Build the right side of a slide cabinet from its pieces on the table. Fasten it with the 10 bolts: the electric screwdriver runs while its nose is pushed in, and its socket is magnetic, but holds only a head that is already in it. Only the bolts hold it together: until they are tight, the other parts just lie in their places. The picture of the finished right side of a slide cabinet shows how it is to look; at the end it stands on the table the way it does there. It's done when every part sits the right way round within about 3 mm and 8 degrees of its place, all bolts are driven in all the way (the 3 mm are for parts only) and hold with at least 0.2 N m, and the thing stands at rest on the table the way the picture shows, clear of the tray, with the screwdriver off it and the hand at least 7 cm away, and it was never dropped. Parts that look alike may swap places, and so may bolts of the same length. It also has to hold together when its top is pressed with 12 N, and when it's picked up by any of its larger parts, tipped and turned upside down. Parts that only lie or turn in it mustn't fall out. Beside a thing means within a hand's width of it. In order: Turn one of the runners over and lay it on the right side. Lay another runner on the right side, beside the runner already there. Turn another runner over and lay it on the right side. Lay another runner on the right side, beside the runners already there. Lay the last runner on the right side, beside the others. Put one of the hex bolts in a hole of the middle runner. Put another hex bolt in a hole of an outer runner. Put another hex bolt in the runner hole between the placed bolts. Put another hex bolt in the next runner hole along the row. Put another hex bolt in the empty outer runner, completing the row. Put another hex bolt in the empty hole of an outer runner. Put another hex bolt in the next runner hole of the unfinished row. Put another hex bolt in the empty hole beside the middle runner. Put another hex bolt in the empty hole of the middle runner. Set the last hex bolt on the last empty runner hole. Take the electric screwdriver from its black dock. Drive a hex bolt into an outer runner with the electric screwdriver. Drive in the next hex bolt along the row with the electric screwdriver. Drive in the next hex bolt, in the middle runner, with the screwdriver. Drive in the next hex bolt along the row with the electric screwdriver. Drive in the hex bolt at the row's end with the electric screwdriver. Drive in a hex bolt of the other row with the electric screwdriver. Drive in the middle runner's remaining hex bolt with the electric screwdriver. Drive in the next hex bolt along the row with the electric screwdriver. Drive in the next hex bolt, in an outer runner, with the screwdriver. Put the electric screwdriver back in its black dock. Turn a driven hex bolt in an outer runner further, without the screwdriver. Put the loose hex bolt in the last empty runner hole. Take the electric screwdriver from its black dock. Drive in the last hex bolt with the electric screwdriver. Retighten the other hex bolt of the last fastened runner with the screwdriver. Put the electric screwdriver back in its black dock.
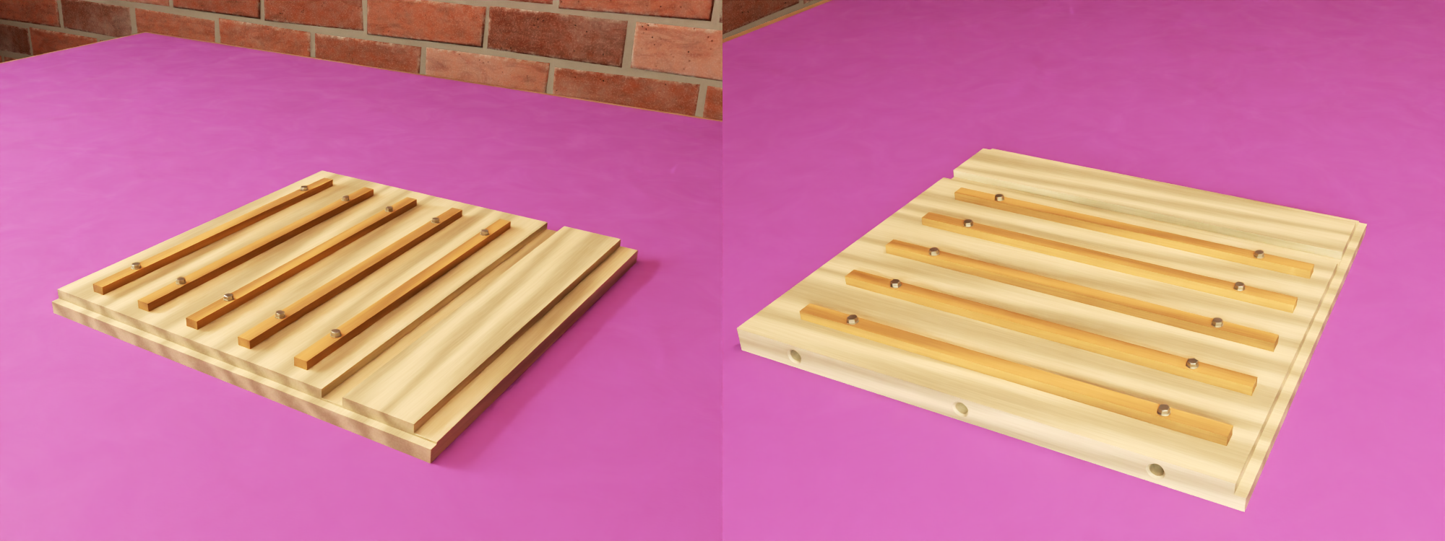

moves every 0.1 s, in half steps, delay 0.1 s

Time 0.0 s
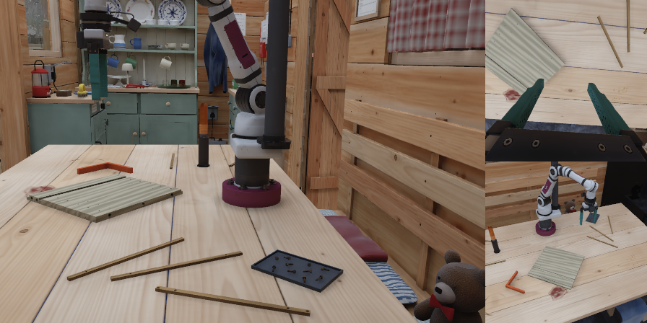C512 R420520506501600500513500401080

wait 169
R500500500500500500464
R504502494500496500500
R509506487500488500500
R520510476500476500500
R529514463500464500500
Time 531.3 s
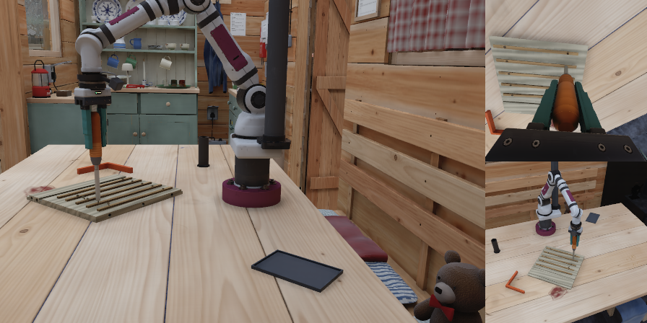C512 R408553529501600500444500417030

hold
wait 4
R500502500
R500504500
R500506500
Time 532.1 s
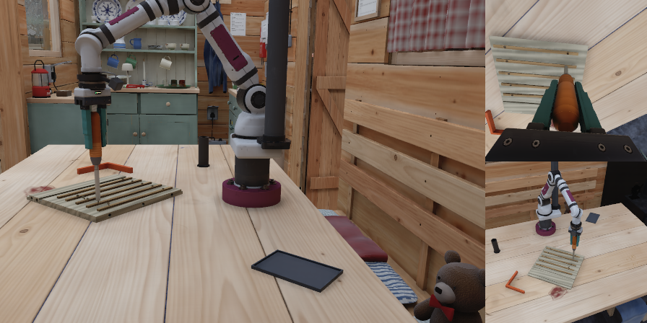C512 R408553529501600500444501417030

R500508500
R502508499
hold
R502506499
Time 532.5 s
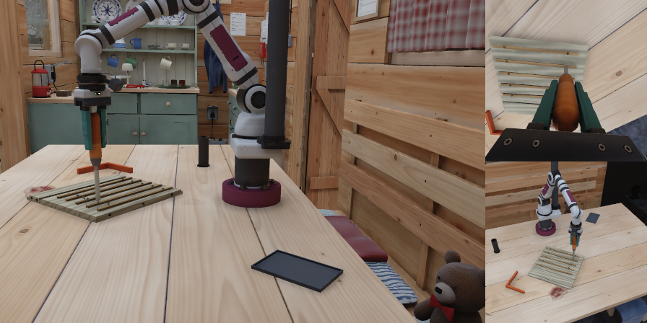C512 R408553528501600500444501417030

hold
hold
hold
R500506500
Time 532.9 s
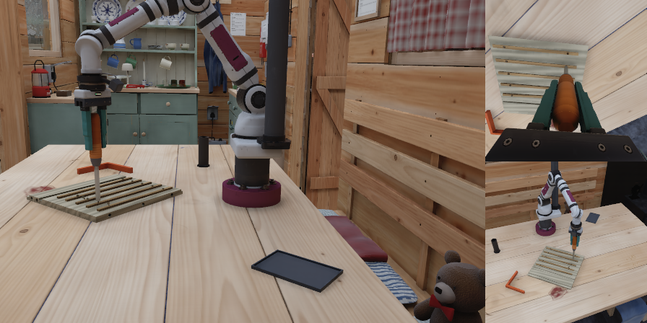C512 R408554528501600500444501417030

hold
hold
hold
hold
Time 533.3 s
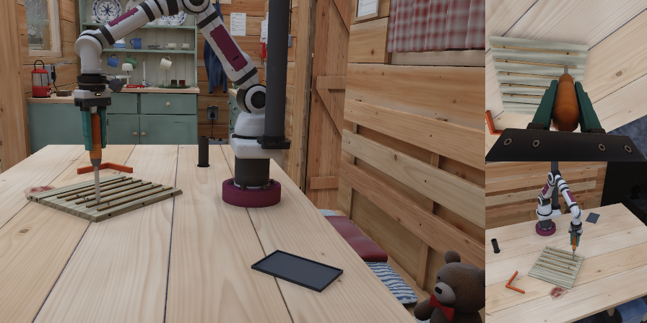C512 R408554528501600500444501417030

hold
hold
R503506501
hold
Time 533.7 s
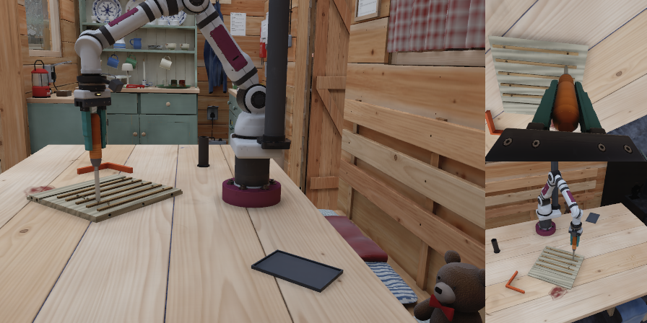C512 R408554528501600500444501417030

R500506500
R500506500
hold
hold
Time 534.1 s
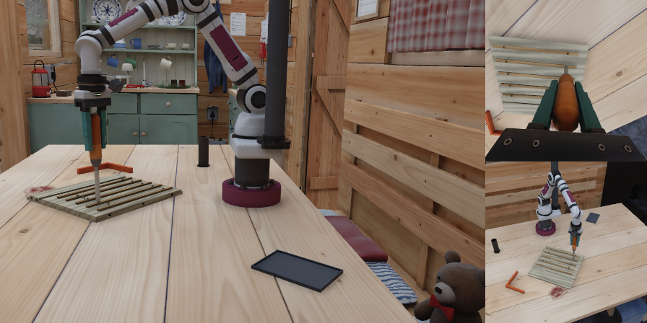C512 R408554528501600500444501417030

hold
R502506499
hold
R500506500
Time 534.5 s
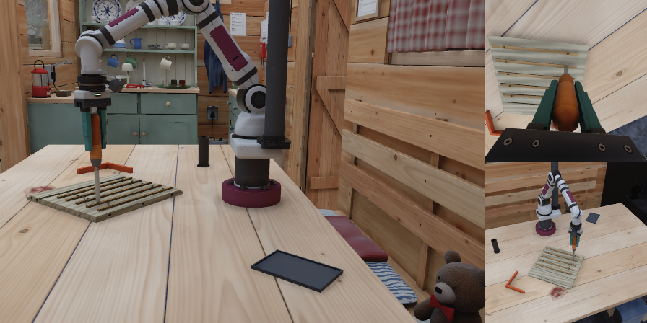C512 R408554528501600500444501417030

hold
R501506502
hold
hold
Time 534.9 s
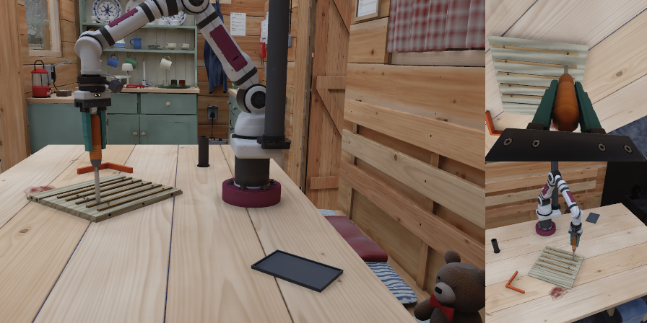C512 R408554528501600500444501417030

hold
hold
R500506500
hold
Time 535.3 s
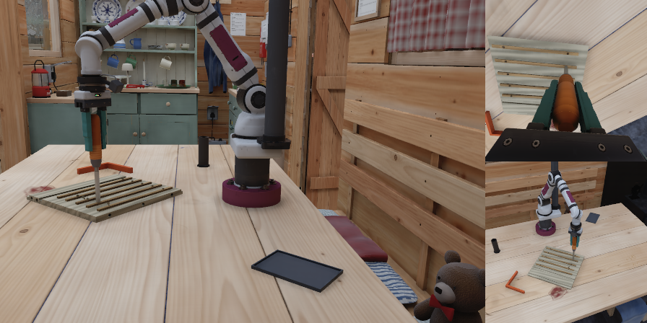C512 R408554529501600500444500417030

hold
R502506499
hold
hold
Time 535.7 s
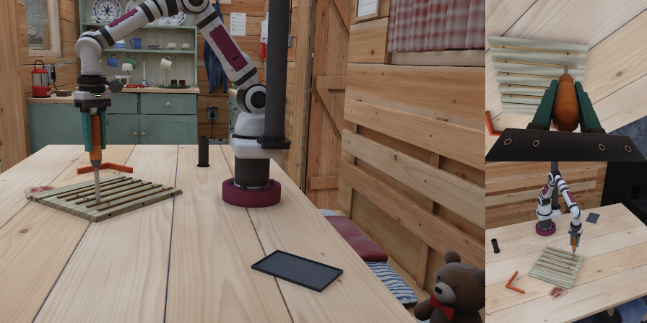C512 R408554528501600500444501417030

hold
hold
hold
hold
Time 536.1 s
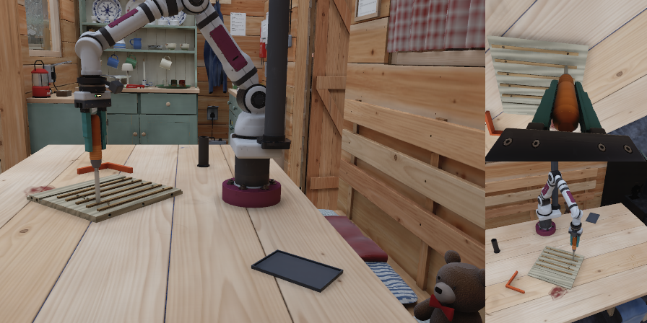C512 R408555528501600500444501417030

hold
hold
R500506500
hold
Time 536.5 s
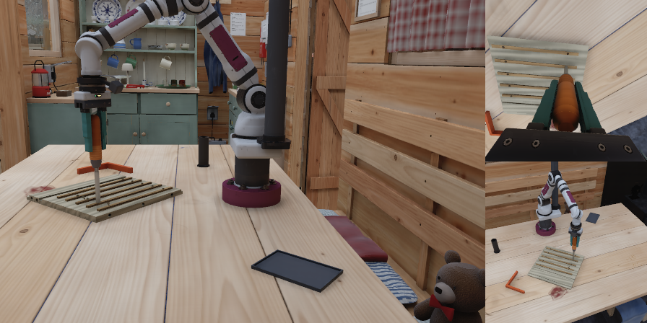C512 R408555528501600500445501416030

hold
hold
hold
hold
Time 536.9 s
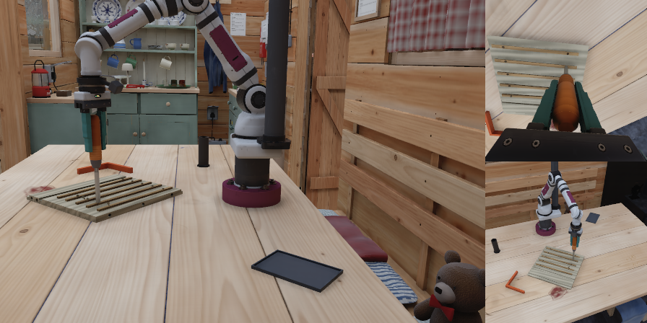C512 R408555528501600500444501417030

hold
hold
R500502500
R500498500
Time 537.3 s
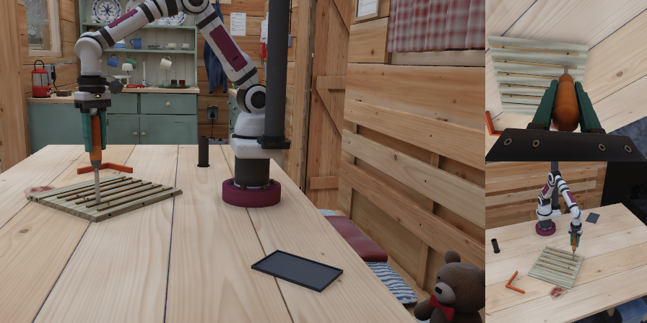C512 R408555528501600500444501417030

R501496502
R501496502
R500496500
R500494500
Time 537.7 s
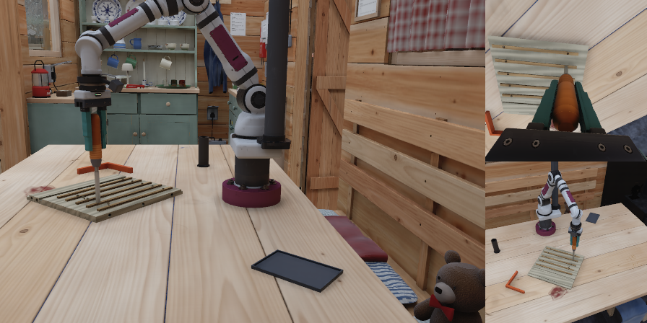C512 R408554529501600499444500417030

R500492500
R501490502
R500490500
R500492500
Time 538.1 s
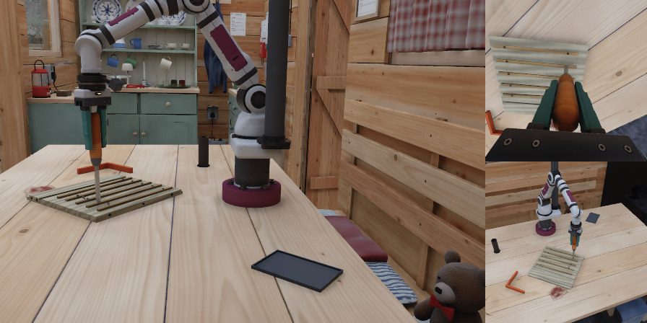C512 R408553529502600500444501417030

R503490497
R506486495
R513484490
R521484484
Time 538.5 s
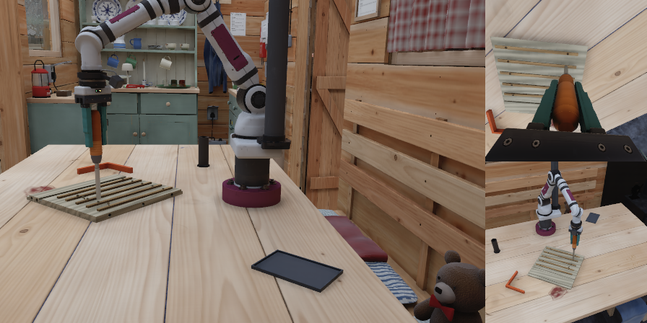C512 R409551528501600500444501417030

R527490481
R528496480
R520498486
R512498492
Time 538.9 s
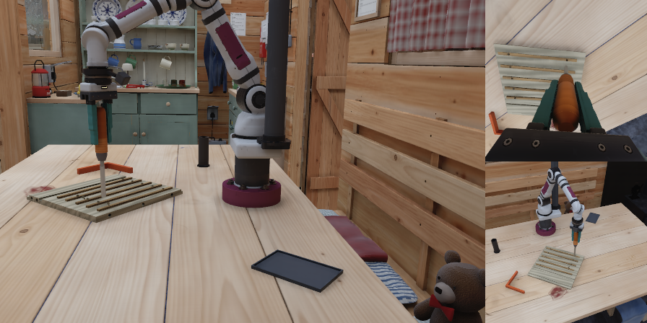C512 R414549525501600500444501417030

R505498496
hold
hold
hold
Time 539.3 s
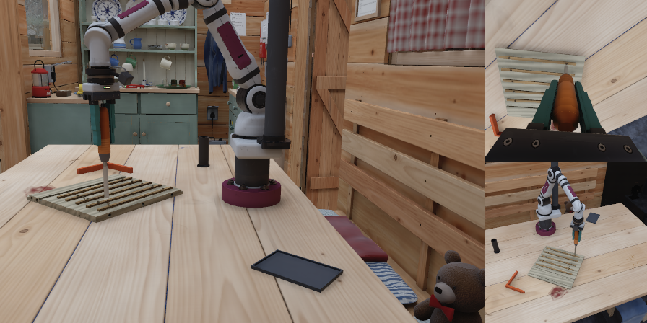C512 R415549523502600500444501417030

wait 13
R502500499
R505502496
R506504493
R506506493
R505506496
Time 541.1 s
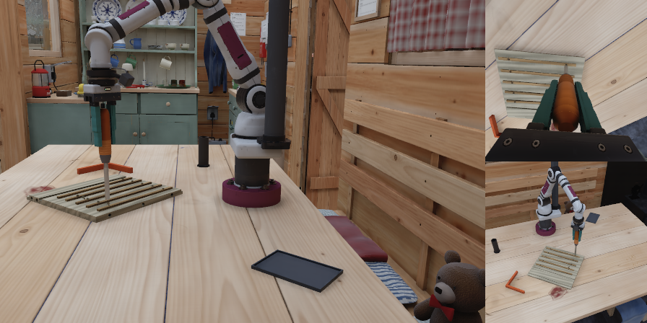C512 R416550523502600500444501417030

R503506497
R499506498
R500504500
R500502500
